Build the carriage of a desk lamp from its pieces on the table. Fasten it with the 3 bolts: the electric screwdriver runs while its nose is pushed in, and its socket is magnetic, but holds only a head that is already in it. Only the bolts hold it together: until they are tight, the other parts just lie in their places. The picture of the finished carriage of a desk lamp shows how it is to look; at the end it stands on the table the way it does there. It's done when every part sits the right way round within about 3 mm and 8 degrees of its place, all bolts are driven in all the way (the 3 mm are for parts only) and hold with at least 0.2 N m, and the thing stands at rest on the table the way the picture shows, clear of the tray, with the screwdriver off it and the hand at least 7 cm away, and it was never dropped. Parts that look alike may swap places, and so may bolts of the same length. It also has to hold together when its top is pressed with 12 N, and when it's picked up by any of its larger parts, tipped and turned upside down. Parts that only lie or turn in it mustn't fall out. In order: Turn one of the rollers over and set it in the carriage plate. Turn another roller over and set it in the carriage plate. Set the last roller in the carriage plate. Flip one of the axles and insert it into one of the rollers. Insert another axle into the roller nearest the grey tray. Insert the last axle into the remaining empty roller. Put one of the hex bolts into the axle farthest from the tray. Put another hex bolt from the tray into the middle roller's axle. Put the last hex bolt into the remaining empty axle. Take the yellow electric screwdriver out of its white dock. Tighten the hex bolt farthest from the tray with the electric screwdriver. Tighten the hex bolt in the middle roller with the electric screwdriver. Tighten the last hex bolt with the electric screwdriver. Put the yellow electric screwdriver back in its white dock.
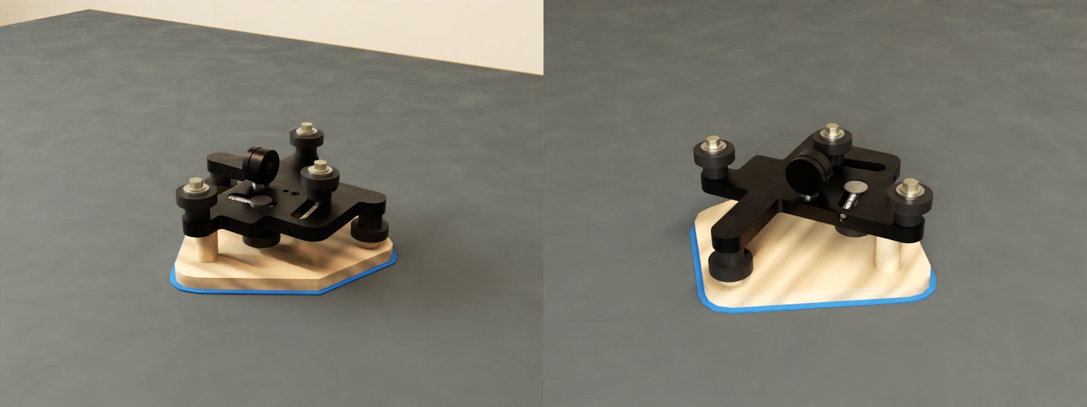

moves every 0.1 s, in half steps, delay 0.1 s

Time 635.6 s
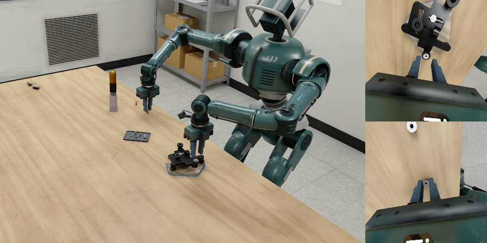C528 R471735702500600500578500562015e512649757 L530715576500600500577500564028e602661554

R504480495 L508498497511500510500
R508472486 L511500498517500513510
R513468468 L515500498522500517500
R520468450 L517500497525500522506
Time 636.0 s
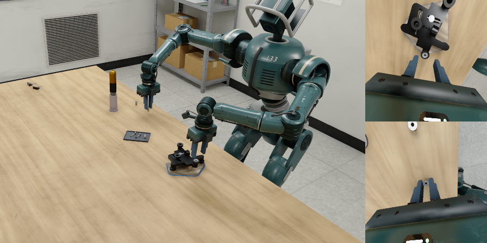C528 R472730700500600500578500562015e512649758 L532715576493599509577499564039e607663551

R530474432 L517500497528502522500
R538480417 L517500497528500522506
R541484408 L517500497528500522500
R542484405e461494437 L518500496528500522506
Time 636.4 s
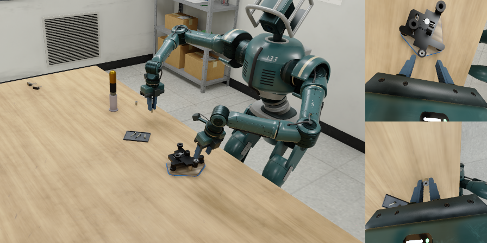C528 R479725685500600500578500562015e508648752 L535715575477593529577499564051e620668547

R542484405 L518500496528500522500
R542484405 L517500497528500522505
R544486404 L517500497528500522500
R544484404e471492416 L517498497528500522506
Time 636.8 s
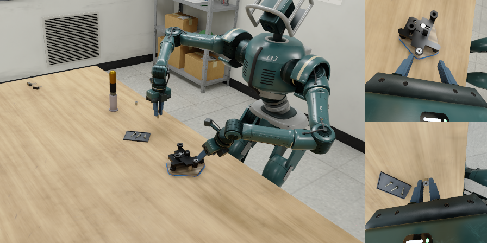C528 R488722665500600500578500562015e500648738 L539715574463580547578499563062e633672546

R543484407 L517500497527500524500e549526507
R542484405e481492410 L518500496528500525506
R541486408 L518502496528500522500
R542484405 L516496495528500522506
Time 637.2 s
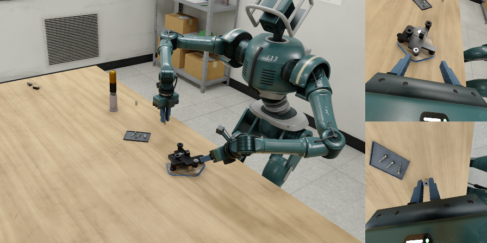C528 R498718642500600500578500562015e493646715 L543715573449559563578500563074e645678548

R545486406 L515502498527500521500
R544484404 L514500496523500518500
R542484405 L511500498516500514500
R543486410 L507500500511500510500
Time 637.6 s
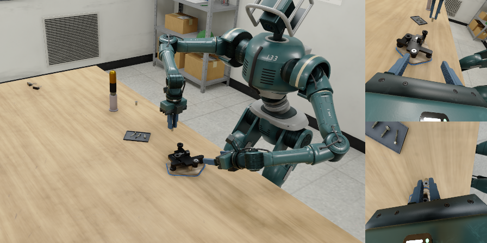C528 R506715625500600500578500562015e493646700 L546715572443542571578499563080e649683550

R538490417e521494416
R529498430 Le503506501
R520506450
R512512471 L500500500
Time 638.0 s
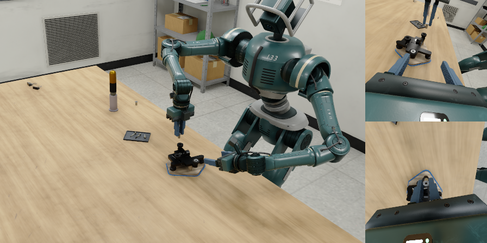C528 R513714608500600500578500562015e497646682 L547715572442538572578499563080e650684551

R508510486
R502510496
hold
R500504500
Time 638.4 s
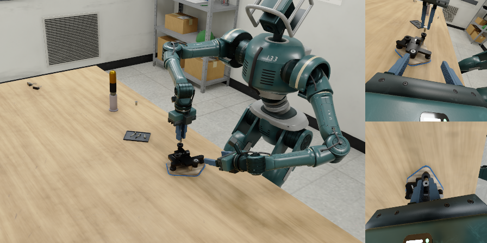C528 R514716606500600500578500562015e499648678 L547715572442538572578499563080e651685551

R500502500
hold
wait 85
R500502500
R498504501
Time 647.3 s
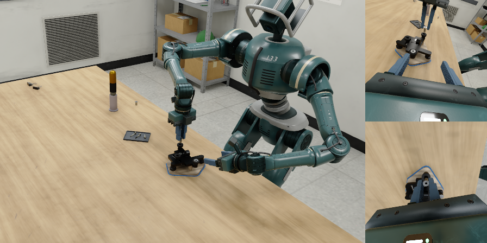C528 R514716606500600500578500562015e499648678 L547715572442538572578499563080e651685551

R498506501
R498506501
R498506501
R500506500
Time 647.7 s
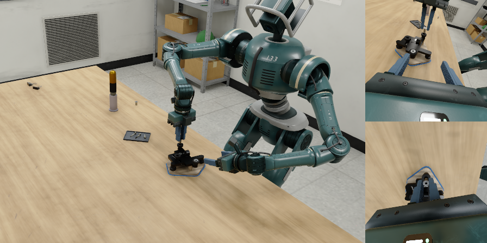C528 R514717606500600500578500562015e499649678 L547715572442538572578499563080e651685551

R500506500
R500506500
R500508500
R500508500
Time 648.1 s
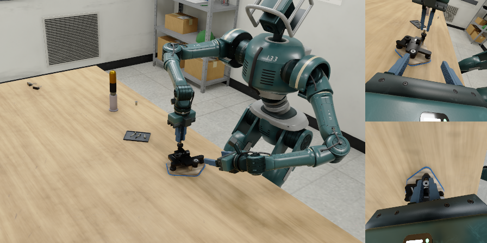C528 R514719606500600500578500562015e499649678 L547715572442538572578499563080e651685551

R500508500
R500508500
R502512499
R502512499
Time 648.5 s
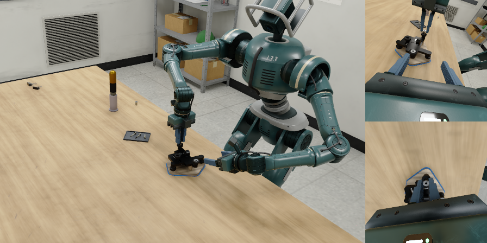C528 R514720606500600500578500562015e499650678 L547715572442538572578499563080e651685551

R502510499
R500506500
hold
hold
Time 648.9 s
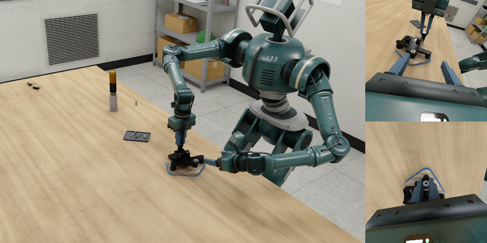C528 R514723606500600500578500562015e499651677 L547715572442538572578499563080e651685551

hold
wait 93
R500500500500500500515
R500500500500500500513
hold
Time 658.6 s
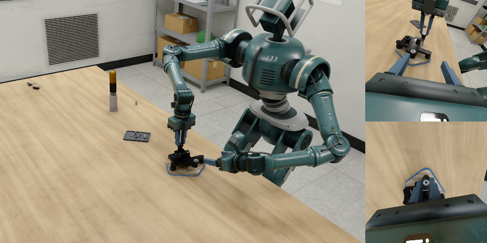C528 R514723606500600500578500562023e499651677 L547715572442538572578499563080e651685551

hold
R500498500
R500494500
R498488501
R496480505e496482505
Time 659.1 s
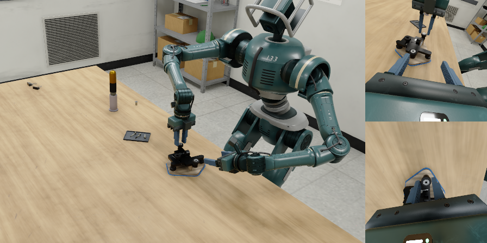C528 R514722606500600500578500562028e499651677 L547715572442538572578499563080e651685551

R492476517 Le500502500
R483476534
R470482554 L500498500501500502500
R461498574
